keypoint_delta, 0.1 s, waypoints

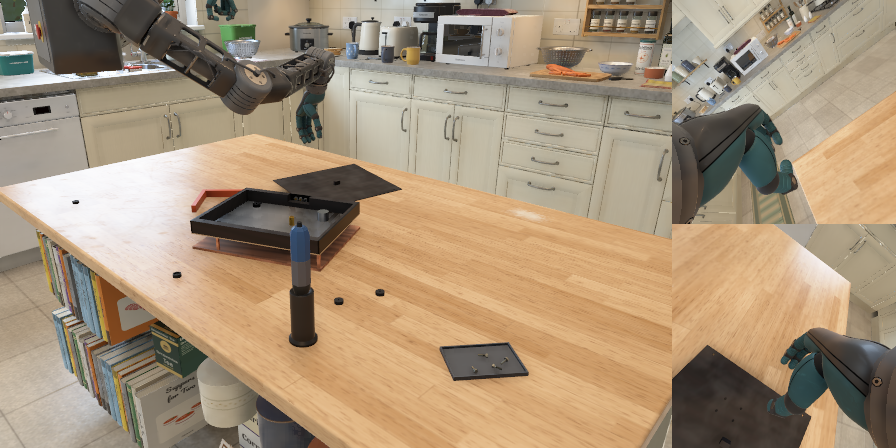R -75 391 1647, 23 93 -29, -56 37 74, 59, tips 15 10 124, 21 84 126, 4 85 126, -13 85 122. L -387 77 1994, 0 100 0, -74 0 -67, 16, tips 17 -25 107, 17 -68 107, 6 -43 74, -10 -41 66. Base. Camera 521, 0 38 92, 100 1 0

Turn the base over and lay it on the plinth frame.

R500500500503498497498502503t500494501i498507501m500488496r500493499 L500500500497500497503500503t500500500i500500500m500500499r500500500 B500500500
